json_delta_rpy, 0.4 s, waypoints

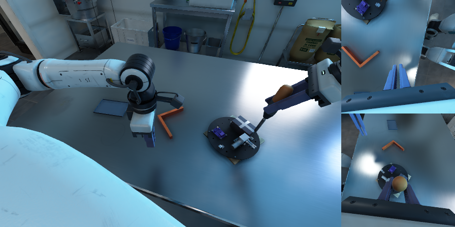R 618 -28 962, -3 53 -84, 100 8 2, 34. L 340 249 878, 1 0 -100, -87 -50 0, 9. Base. Head 33 47. Camera 137 43 1322, 57 37 -74, 54 -84 0

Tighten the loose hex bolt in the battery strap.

{"right": {"position": {"x": 19.9, "y": 42.3, "z": 29.6}, "rotation": {"roll": -2.3, "pitch": 0.7, "yaw": -12.7}, "grip": 0.00}, "left": {"position": {"x": -0.4, "y": 0.1, "z": -0.1}, "grip": 0.08}, "base": {"forward": 0.0, "left": -0.1, "turn_left": 0.0}, "head": {"pan": -0.1, "tilt": 0.0}}
